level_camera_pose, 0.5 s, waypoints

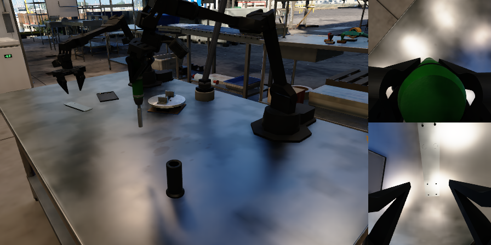R -541 353 1237, 0 100 0, -61 0 -79, 64. L -138 177 721, -36 93 6, 19 1 98, 30. Camera 438, -1 40 92, 100 3 0
R365588559500600500439500421064 L466544430464593506519501598030

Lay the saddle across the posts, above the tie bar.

L491544389465594493483501599019
